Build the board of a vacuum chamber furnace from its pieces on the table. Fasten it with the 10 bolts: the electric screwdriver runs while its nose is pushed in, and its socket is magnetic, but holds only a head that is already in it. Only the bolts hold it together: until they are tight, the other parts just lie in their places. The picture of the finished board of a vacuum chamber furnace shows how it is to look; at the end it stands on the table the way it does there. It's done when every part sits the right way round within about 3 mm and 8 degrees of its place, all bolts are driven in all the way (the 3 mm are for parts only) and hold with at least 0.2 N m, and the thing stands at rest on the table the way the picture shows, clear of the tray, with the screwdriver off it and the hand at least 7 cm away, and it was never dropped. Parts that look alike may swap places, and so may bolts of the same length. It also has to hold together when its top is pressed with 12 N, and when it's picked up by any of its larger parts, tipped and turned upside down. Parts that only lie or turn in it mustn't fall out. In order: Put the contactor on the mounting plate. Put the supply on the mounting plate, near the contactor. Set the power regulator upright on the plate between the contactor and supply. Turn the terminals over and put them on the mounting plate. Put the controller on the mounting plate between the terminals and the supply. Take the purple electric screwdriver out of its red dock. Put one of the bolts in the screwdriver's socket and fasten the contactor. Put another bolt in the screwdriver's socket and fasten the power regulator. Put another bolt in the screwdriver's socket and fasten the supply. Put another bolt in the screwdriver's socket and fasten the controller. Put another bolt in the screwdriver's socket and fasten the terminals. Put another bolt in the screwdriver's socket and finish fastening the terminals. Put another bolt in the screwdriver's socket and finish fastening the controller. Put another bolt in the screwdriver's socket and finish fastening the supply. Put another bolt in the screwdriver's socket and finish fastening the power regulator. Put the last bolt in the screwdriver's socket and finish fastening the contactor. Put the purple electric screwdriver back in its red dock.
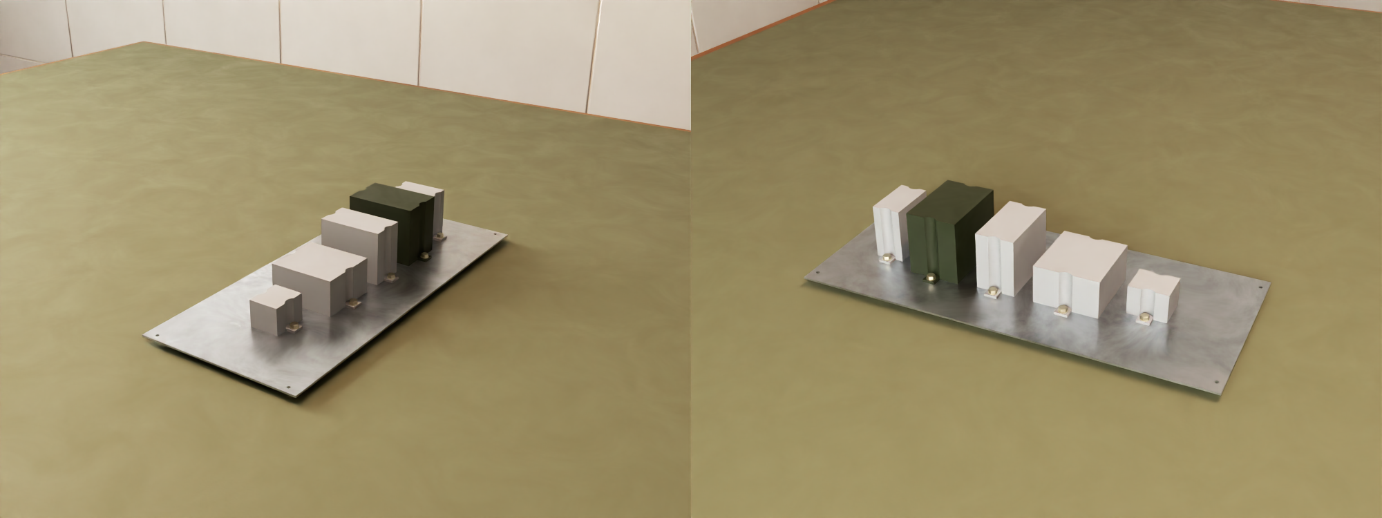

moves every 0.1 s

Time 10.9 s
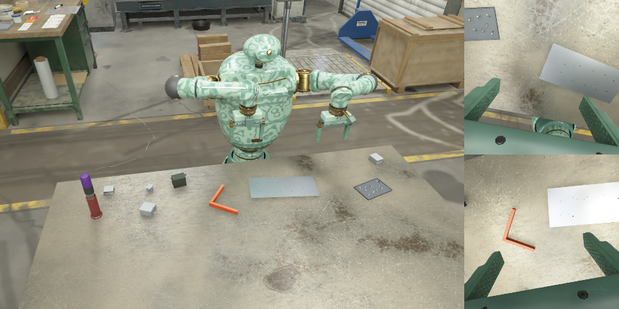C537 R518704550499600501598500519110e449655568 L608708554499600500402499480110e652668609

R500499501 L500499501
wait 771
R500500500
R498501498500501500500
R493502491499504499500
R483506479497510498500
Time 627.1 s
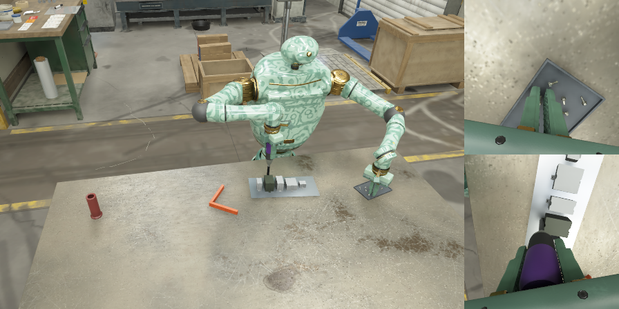C537 R545733562501600500547500412037e474681567 L663774543500600500425500567007e694709608

hold
hold
hold
hold
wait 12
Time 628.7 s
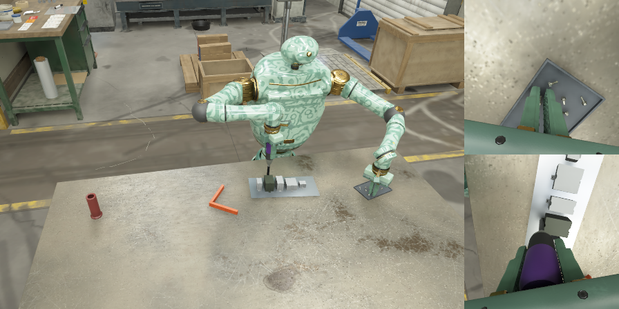C537 R545733562501600500547500412037e474681567 L663774543500600500425500567007e694709608

hold
hold
hold
hold
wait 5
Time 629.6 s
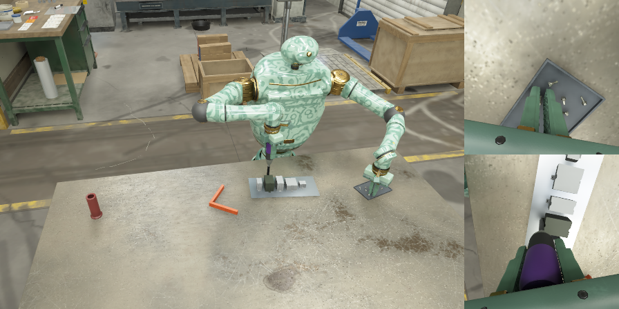C537 R545733562501600500547500412037e474681567 L663774543500600500425500567007e694709608

hold
hold
R500500500
R500500499
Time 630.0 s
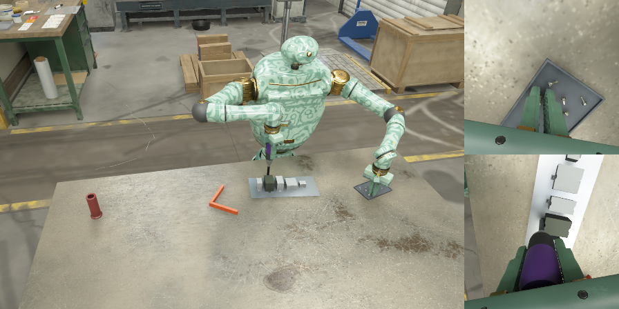C537 R545733562501600500547500412037e474681567 L663774543500600500425500567007e694709608

R500500499
R501501499
R501501499
R501501498
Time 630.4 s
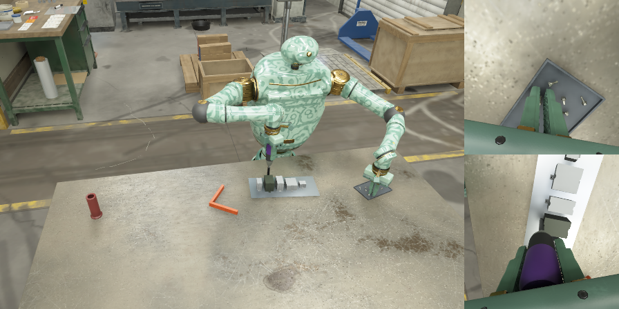C537 R545734562501600500547500412037e474681567 L663774543500600500425500567007e694709608

R500501500
hold
R500499502
R500499503
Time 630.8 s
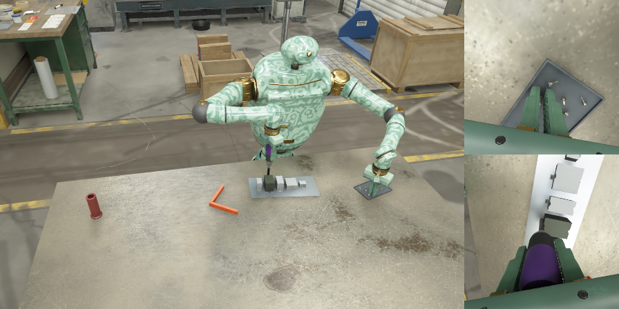C537 R545735562501600500547500412037e474682567 L663774543500600500425500567007e694709608

R500499501
R500499499
hold
hold
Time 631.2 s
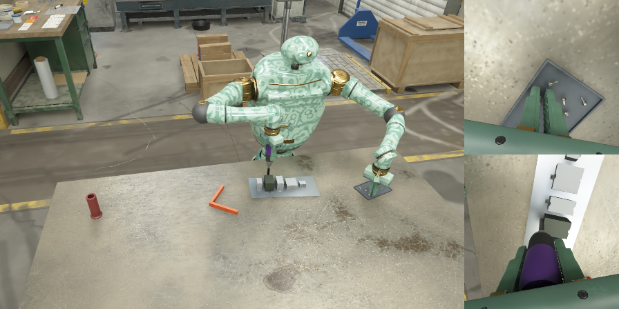C537 R545735562501600501547500412037e474682567 L663774543500600500425500567007e694709608

R500498500
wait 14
L500501500500500500503
R500500500 L500501500500500500503
R500501500 L500501500500500500503
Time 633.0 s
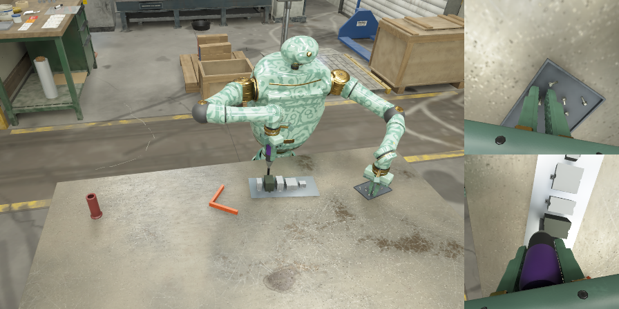C537 R545735562501600501547500412037e474682567 L663774543500600500425500567010e694709608

R500502500 L499501500500500500496
R500503500 L499501500500500500490
R500503500
R500503500
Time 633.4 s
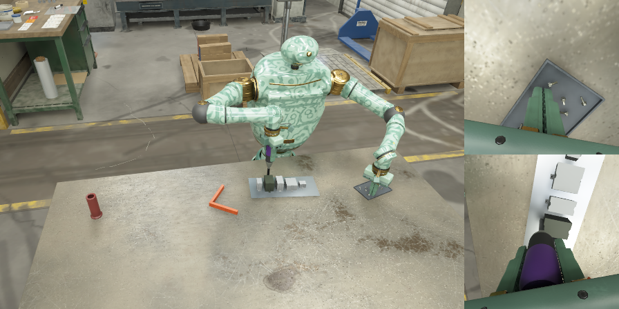C537 R545736562501600501547500412037e474682567 L663774543500600501425499567001e694709608

R500503500
R500504500
hold
hold
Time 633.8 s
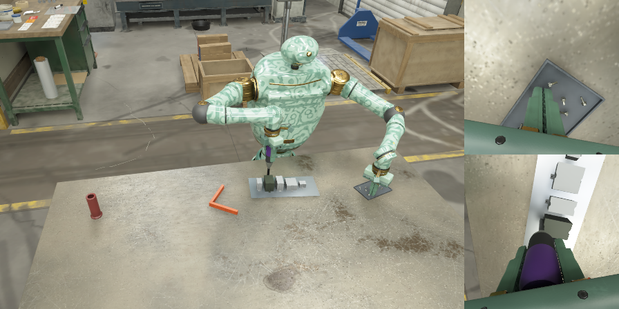C537 R545736562501600501547500412037e474683567 L663774543500600501425500567001e694709608

R500503501
hold
hold
R499503500
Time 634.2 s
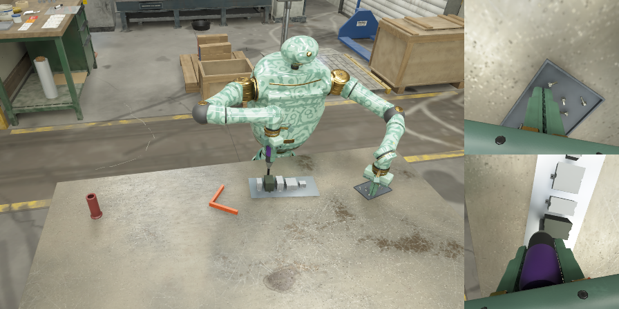C537 R545737562500600500547500412037e474683567 L663774543500600501425500567001e694709608

hold
hold
R500503500
hold
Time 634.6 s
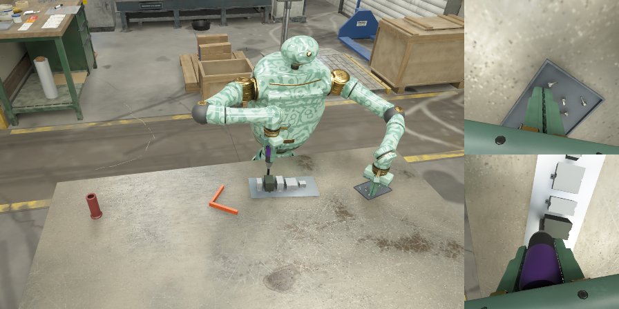C537 R545737562501600500547500412037e473683567 L663774543500600501425500567001e694709608

hold
hold
hold
R500503500
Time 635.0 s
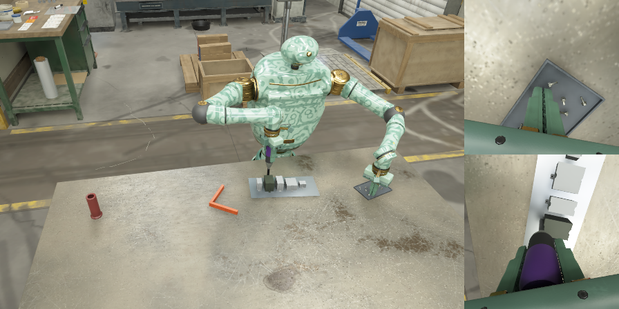C537 R545737562501600501547500412037e474683567 L663774543500600501425500567001e694709608

hold
hold
R499504500
hold
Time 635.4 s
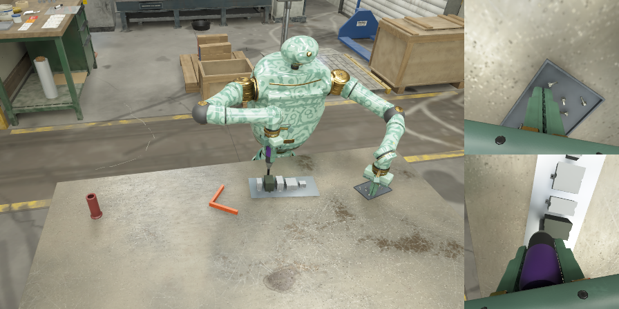C537 R545737562501600501547500412037e474683567 L663774543500600500425500567001e694709608

hold
hold
hold
R500503500
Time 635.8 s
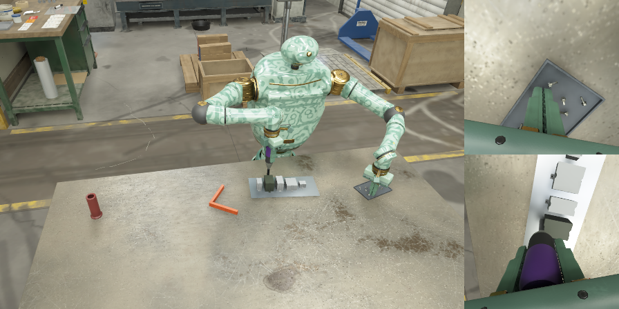C537 R545737562501600501547500412037e473683567 L663774543500600500425500567001e694709608

hold
hold
hold
hold
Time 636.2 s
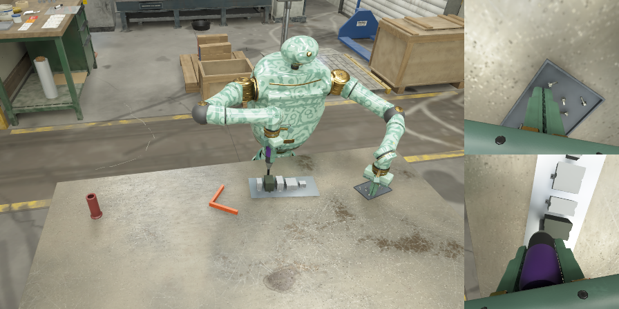C537 R545737562501600501547500412037e474683567 L663774543500600500425500567001e694709608

hold
hold
hold
hold
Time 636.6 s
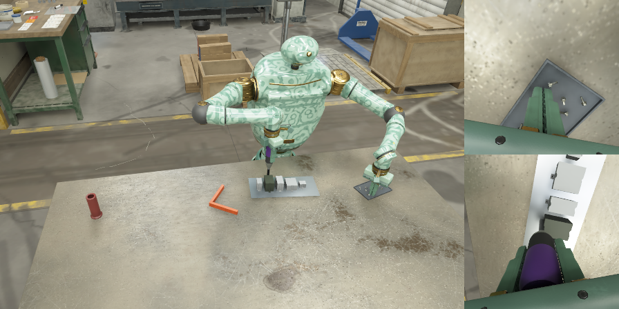C537 R545737562501600501547500412037e473683567 L663774543500600500425500567001e694709608

hold
hold
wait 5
R499496500499498500500
R499487501499497500500
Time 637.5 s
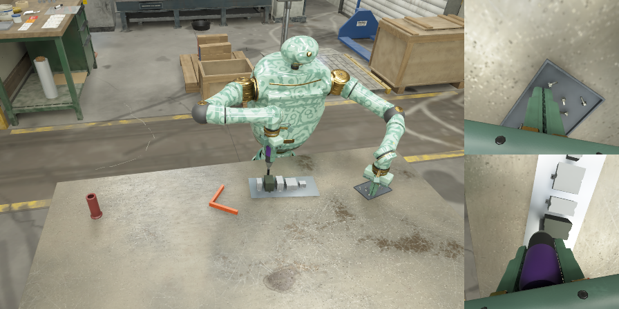C537 R545736562501600500549500413037e473683567 L663774543500600501425499567001e694709608

R499487501500497500500 L500501501
R499491500
R500497500
hold
hold
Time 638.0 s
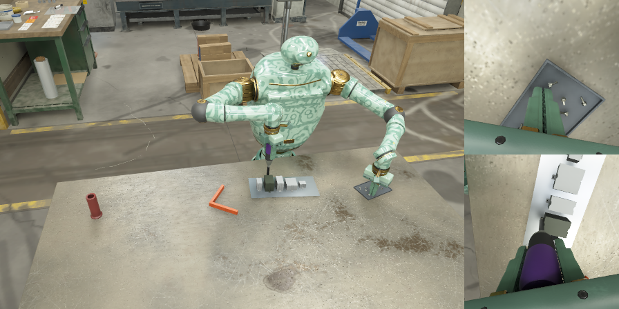C537 R545733562501600501550500414037e473681568 L663774543500600500425500567001e694709608

hold
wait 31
R500497501 L500500501
R501493502 L500496501
R501487503 L498491500500499501500
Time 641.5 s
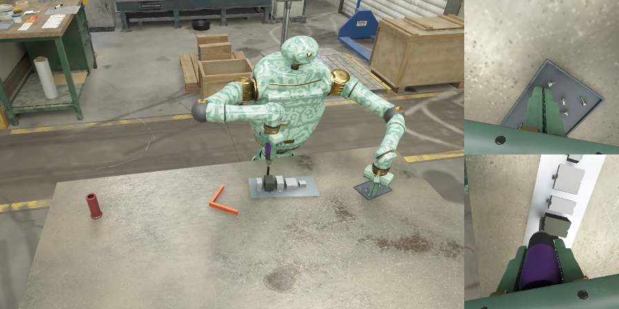C537 R545733562501600501550500414037e473680568 L663774543500600501425499567001e695708608

R501475503 L492485499499494503500
R501467501500501500500 L485484498499488506500
R504467496500503500500 L474486496500480511500
R507474491500504500500 L466489494500475514500
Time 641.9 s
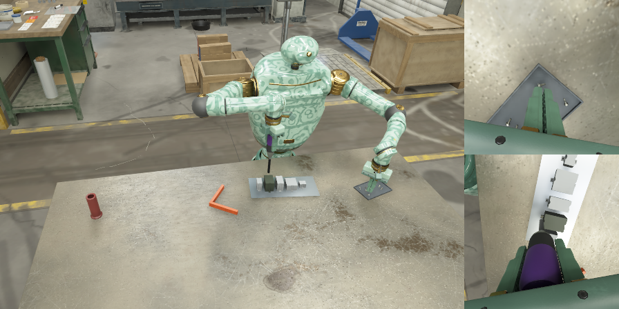C537 R546721562501600501549500413037e474674568 L657768542491600499416493553001e695706608

R509481486500506500500 L462491493501472516500e498499496
R509486485499507500500 L461491494502471517500
R509488484499507500500 L462491495504472518500
R509487484500507500500 L461491494505473518500
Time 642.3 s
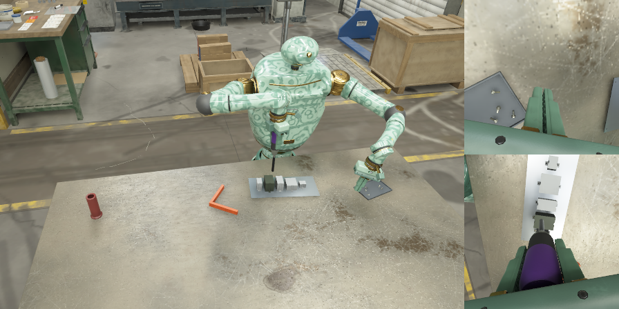C537 R549715555501600500540500408037e479671566 L641765539469595494406470514001e693707606

R510487485500507500500 L461492494507473518500
R510487485499507500500 L461493494509473518500
R510487485499506500500 L461492494510475519500
R510486484500506500500 L460491493511475519500
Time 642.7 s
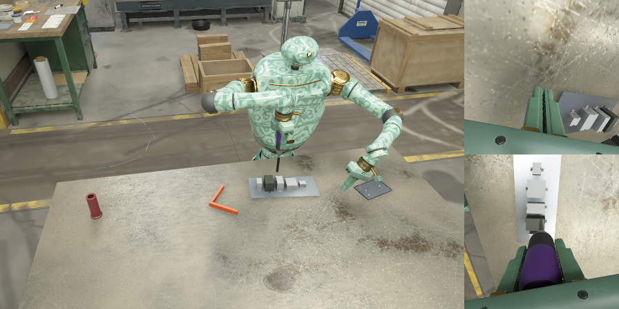C537 R554710549501600500531500405037e485668564 L624762536448585490419448474001e691710604

R510486483500507500500 L460491494512476519500
R510486483499507500500 L460491495514477520500
R509486485499507500500 L461491495515478520500
R509486486499507500500 L464490494516479520500
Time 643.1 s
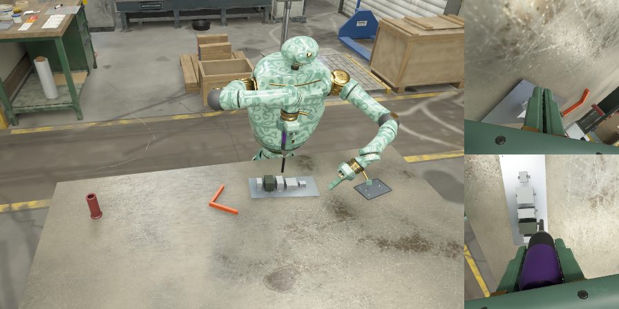C537 R558705541500600500521500402037e491664562 L607758534431571485450439439001e686714602

R510486486500507500500 L463490494517481520500
R510485486500507500500 L462489494518482521500
R510485486499507500500 L462490494520483521500
R510487487499506500500 L462490495521484521500
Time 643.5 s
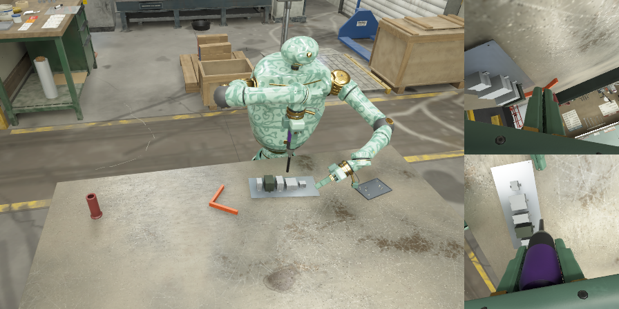C537 R562700536500600501512501401037e497660562 L593755532418555482482447417001e680719599

R511488486499506499500 L461490496521486521500
R510490486499506499500 L462489496522488521500
R507497489500505500500 L464490496522489521500
R505506493500503500500 L467491496521491520500
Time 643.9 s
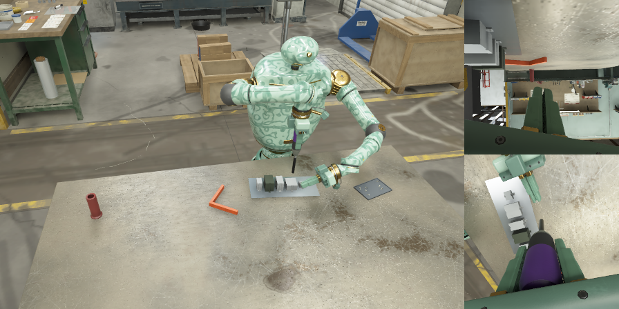C537 R566696529501600500503500400037e504658561 L575750530408532480514481403001e672726597

R503514496 L475492496516494515500
R501518498 L484494497510496510500
R500515500 L493497499
R500509501 L498499501501499501500
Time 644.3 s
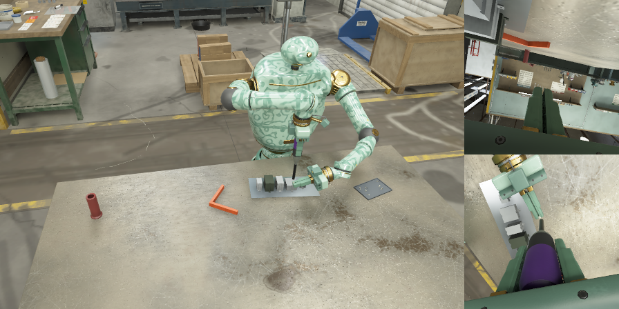C537 R567703528501600500502500400037e504662559 L567748529405521478522500403001e666730597

R500503502 L500499501
hold
hold
hold
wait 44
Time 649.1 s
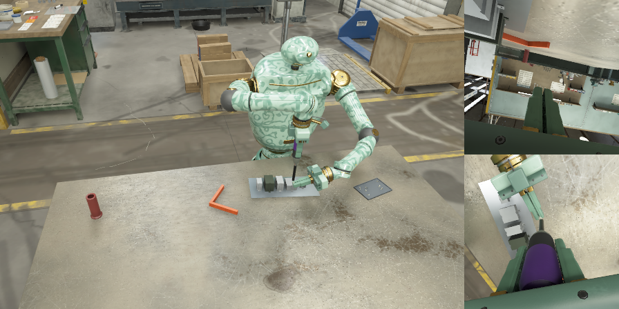C537 R567704528501600500502500400037e503663559 L567748529405521478523500403001e666730597

R500500502
R501502502500499500500
R502503503500498500500
R502504503500498500500
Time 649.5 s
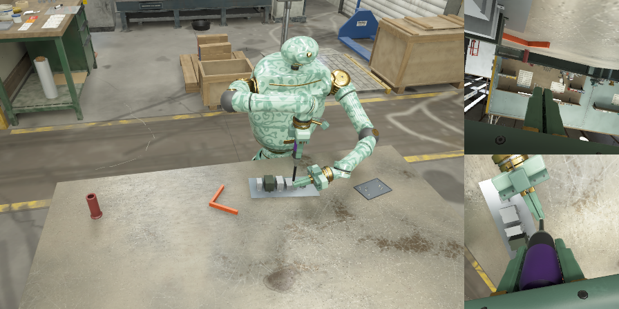C537 R567706529501600500504500400037e503664559 L567748529405521478523500403001e666730597

R502504502500498500500 L500498501
R501504501
R500502501 L500499501
hold
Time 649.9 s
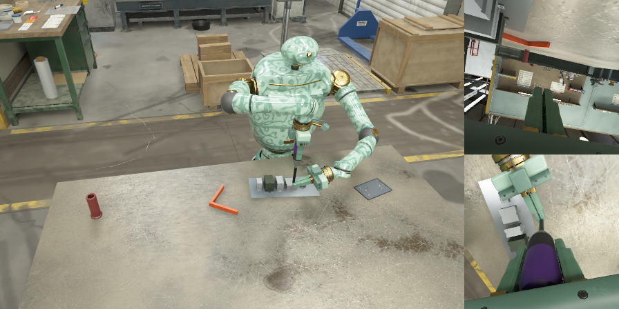C537 R568708529501600500505500400037e503665558 L567748529405521478523500403001e666730596

R500499500499498500500
R501499499499496500500
R501499500499501500500
R501499503499507500500
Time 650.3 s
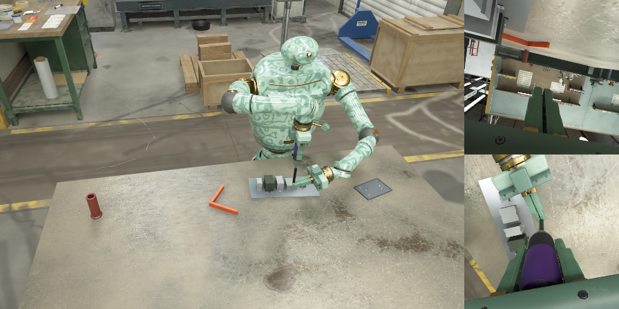C537 R568708529500600500505500400037e504665558 L567748529405521478523500403001e666730597

R499499503499502500500
R497498500500494500500
R499497499500498500500
R502497499500506500500
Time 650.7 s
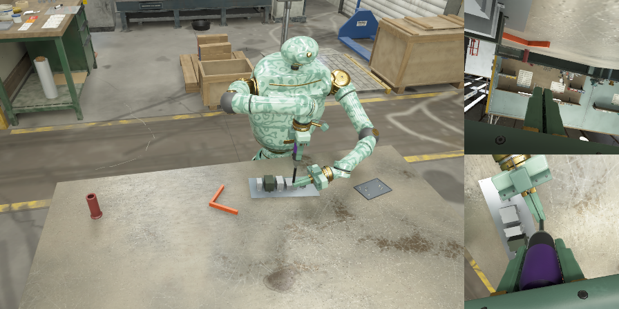C537 R568708529501600500505500400037e503665558 L567747529405521478523500403001e666730596

R501498502499502500500
R499498503499494500500
R498498501500498500500
R498498498500506500500
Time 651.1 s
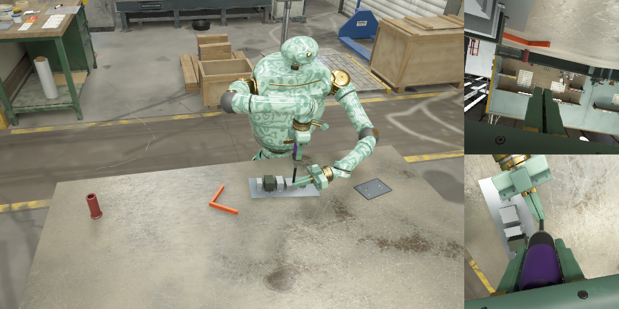C537 R568708529501600501505500400037e503665558 L567747529405521478523500403001e666730597

R500498499500500500500
R501498501499490501500
R501499503499498501500
R500500502499514500500
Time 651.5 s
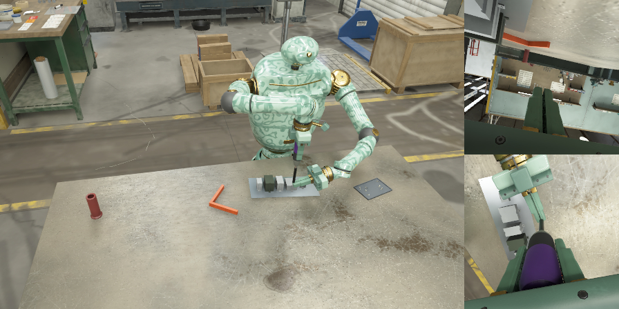C537 R568708529501600500505500400037e504665558 L567748529405521478523500403001e666730597

R500500501500510500500
R500500501500497500500
R501499502500493500500
R500499502
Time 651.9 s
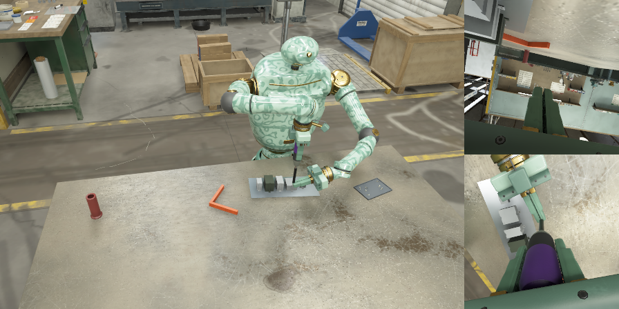C537 R568708529500600500504500400037e503665558 L567748529405521478523500403001e666730597

R500499501500499500500
R500500501
hold
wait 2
L500498500500500501500
